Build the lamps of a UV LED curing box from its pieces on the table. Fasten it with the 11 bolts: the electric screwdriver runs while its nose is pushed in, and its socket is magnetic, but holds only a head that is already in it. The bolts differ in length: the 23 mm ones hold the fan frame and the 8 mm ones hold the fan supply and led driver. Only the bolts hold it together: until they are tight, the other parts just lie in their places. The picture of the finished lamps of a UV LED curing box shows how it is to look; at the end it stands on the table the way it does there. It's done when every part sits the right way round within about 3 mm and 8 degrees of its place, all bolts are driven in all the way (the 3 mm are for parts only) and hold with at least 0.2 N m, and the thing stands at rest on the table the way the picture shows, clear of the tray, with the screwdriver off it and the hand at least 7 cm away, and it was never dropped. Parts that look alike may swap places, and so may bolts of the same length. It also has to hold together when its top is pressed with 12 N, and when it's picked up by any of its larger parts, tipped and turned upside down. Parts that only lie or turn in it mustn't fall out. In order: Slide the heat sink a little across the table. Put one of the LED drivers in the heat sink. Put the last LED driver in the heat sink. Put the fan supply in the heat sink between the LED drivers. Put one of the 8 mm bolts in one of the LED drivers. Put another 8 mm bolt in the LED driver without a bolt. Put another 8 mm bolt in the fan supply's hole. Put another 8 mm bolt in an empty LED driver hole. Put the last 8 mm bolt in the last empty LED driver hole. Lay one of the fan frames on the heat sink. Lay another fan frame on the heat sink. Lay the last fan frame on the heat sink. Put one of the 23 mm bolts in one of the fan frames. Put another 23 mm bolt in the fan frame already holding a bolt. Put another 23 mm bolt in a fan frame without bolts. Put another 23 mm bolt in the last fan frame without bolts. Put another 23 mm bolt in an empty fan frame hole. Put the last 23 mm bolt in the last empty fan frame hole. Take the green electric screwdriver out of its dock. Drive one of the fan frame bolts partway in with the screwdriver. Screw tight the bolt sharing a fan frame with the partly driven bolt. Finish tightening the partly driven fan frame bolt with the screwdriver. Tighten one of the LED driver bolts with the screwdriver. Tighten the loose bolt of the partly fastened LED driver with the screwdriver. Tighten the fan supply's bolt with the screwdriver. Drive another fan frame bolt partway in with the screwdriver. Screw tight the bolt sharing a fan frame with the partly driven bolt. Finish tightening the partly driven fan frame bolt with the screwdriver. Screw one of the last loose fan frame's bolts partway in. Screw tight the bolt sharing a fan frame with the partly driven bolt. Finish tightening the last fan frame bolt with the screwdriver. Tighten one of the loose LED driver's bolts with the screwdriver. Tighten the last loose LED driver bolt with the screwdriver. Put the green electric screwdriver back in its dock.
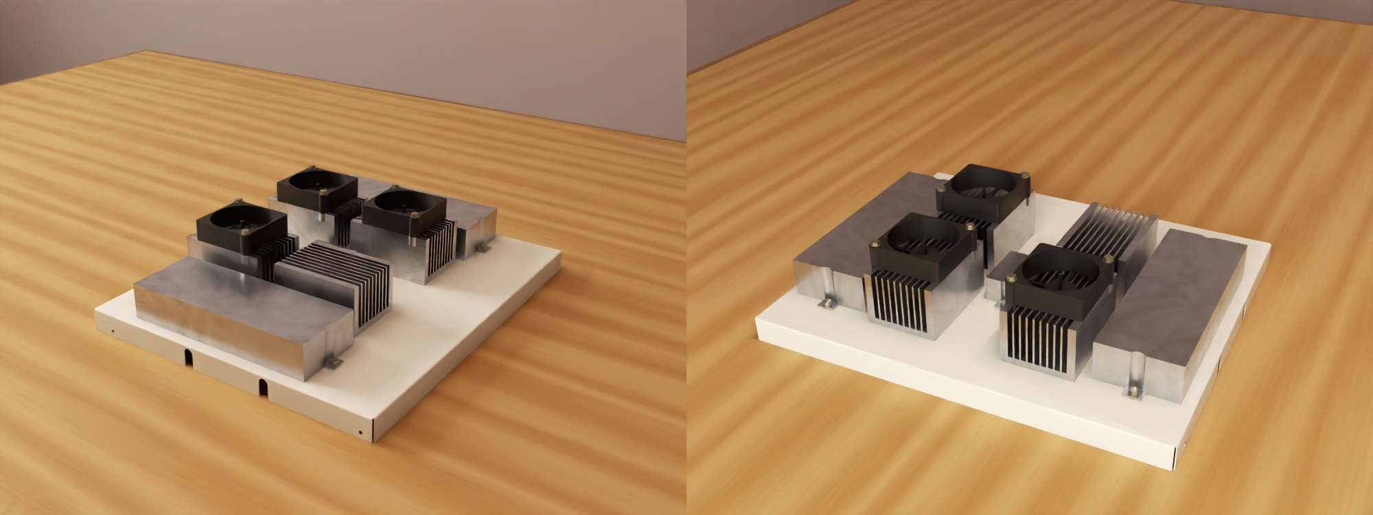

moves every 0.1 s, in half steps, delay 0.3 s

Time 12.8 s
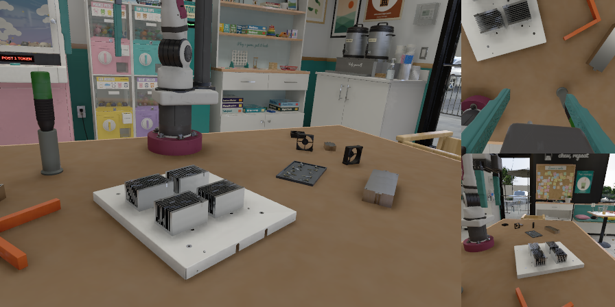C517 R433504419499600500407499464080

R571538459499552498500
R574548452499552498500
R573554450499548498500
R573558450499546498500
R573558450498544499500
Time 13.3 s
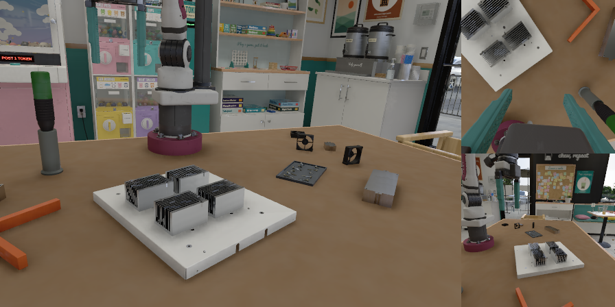C517 R447510411499600500400499500074

R573558450497542497500
R574556452497540497500
R574558454498538499500
R575562456498536499500
R571564457497532497500
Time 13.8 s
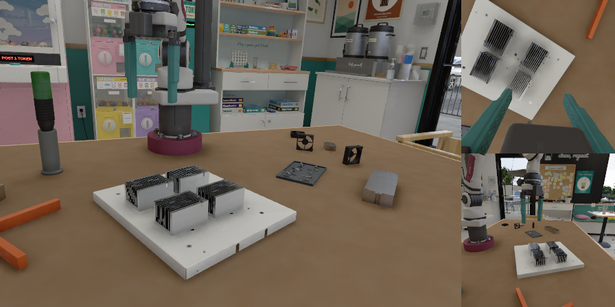C517 R467524399499600501408499539074

R566564460497528497500
R558560465498526499500
R552556471498522499500
R541552476498516499500
R532544480498510499500
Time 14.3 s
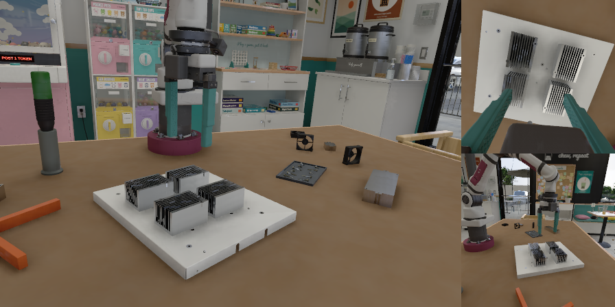C517 R485540388499600501423499564074

R521536486498506499500
R512526490
R503518497
R501508498499500498500
R500502500
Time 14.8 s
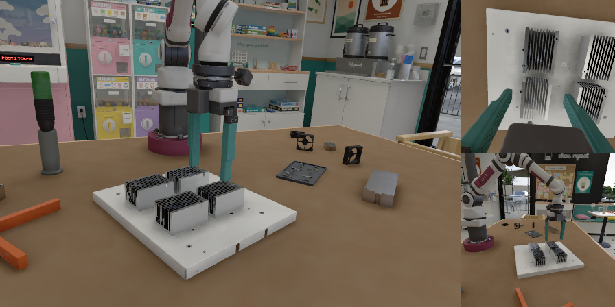C517 R494551383499600500431499572074

hold
hold
hold
hold
hold
hold
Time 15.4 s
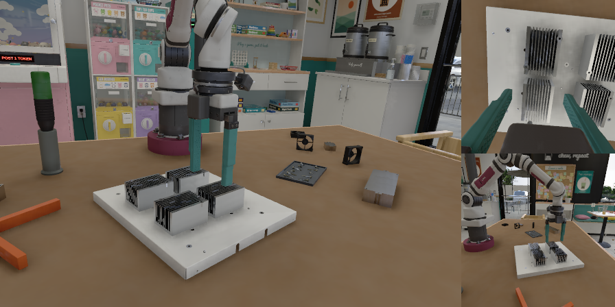C517 R494553383500600500431500572074

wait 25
R500504500
R498518499
R498534499
R500546500
R502550501
R502548501
R500542500
R499528498
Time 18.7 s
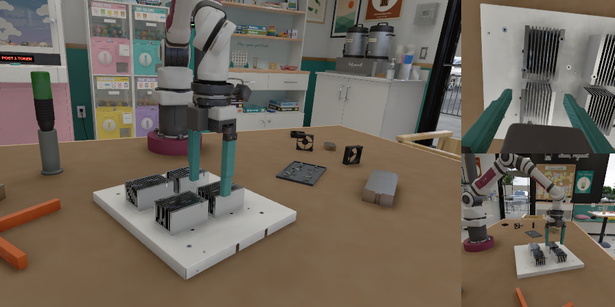C517 R494559383500600500431500572074

R499516498
R500508500
hold
hold
R500498500500500500460
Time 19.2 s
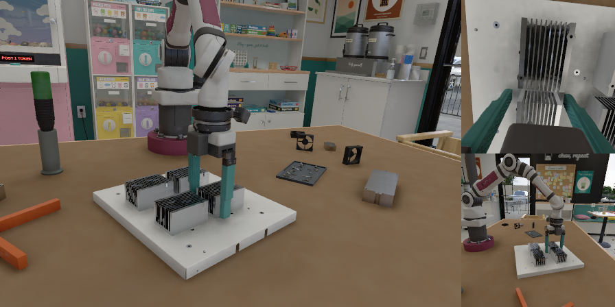C517 R494568383500600500431500572074

R500498500500500500460
R500500500500500500460
hold
R500500500500500500460
R501500498500500500490
R501500498500500500490
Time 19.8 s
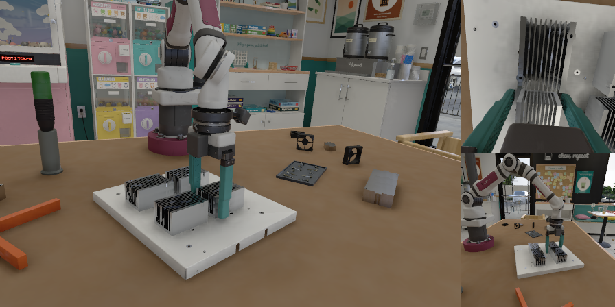C517 R494568383500600500431500572060

R501500498500500500490
hold
hold
hold
hold
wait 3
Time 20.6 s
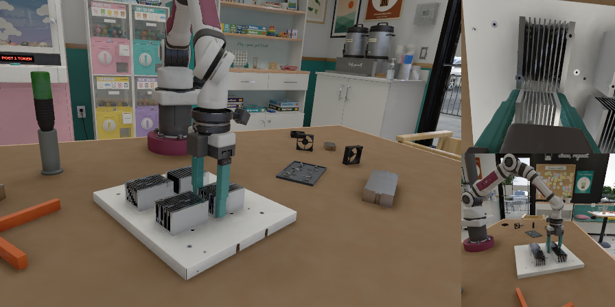C517 R494569383500600500431500572053

hold
hold
R499488502
R499476502500502500500
R493472504500516500500
R485470506503532503500
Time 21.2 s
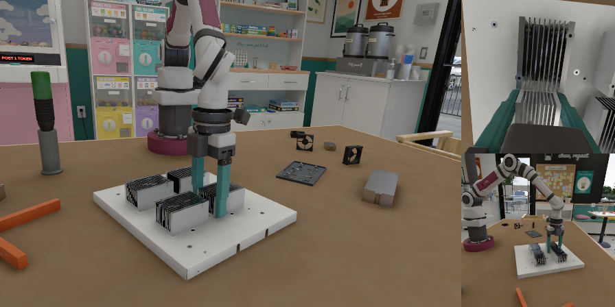C517 R494568383501600500431500572053

R480480510504542505500
R478488510501544504500
R478498510503538503500
R484502509505526505500
R491506507505512505500
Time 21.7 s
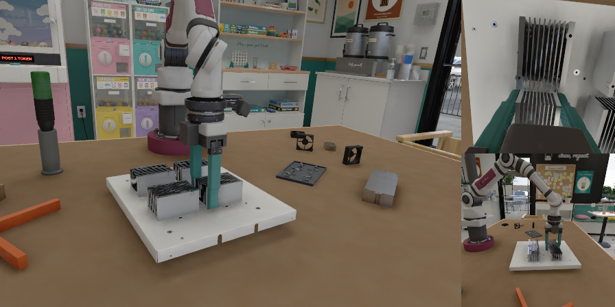C517 R491565384502600499451502587053

R497508505
R499504502505500505500
R501500502
R500496500
R500496500
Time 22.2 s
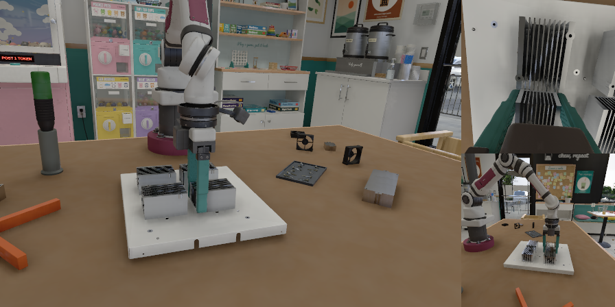C517 R489568385501600499466501594053

hold
hold
hold
hold
hold
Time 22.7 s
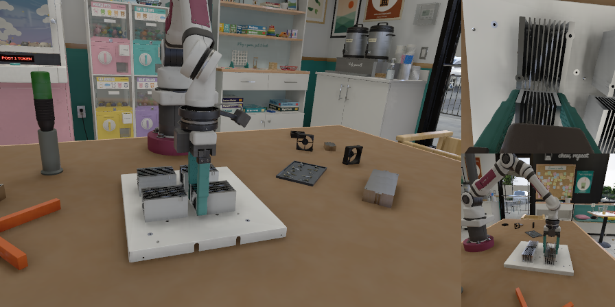C517 R489568385500600500467500594053

hold
hold
hold
hold
hold
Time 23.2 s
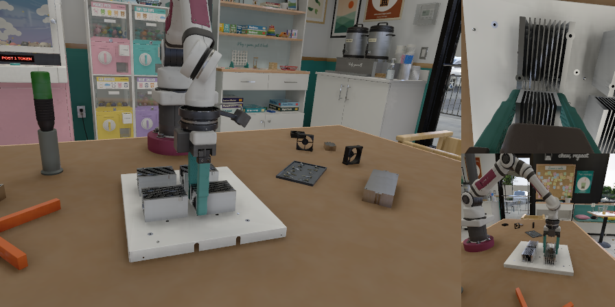C517 R489568385500600500466500594053

hold
hold
hold
hold
hold
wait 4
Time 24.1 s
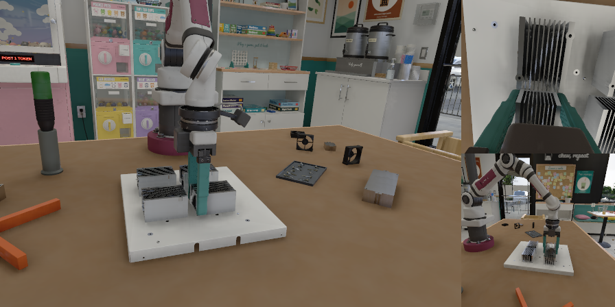C517 R489568385500600500466500594053

hold
hold
hold
hold
hold
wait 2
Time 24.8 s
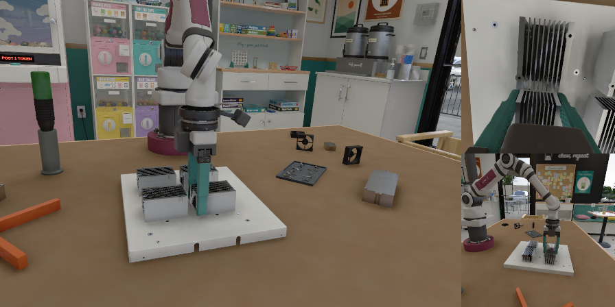C517 R489568385500600500466500594052

R501496502502500499490
R500494500502500499490
R500494500502500499490
hold
hold
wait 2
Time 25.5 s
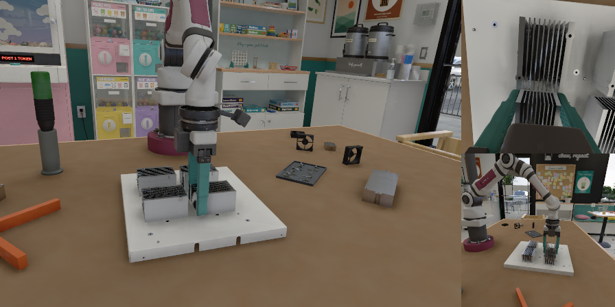C517 R489568385500600500466500594053

hold
R499496502
hold
hold
hold
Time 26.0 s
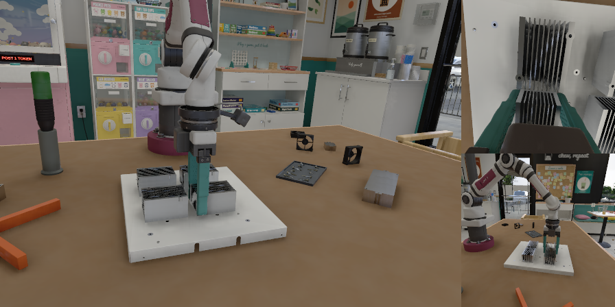C517 R489568385501600500466500594053

hold
hold
hold
hold
hold
hold
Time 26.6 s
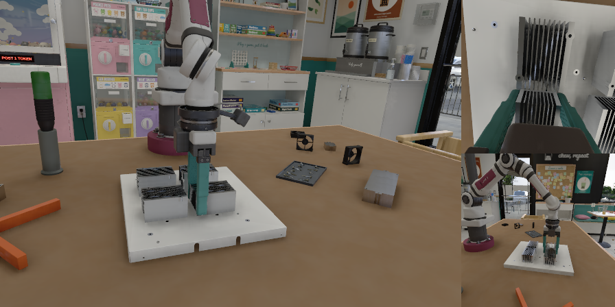C517 R489568385500600500466500594052

hold
hold
hold
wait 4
R500496500
hold
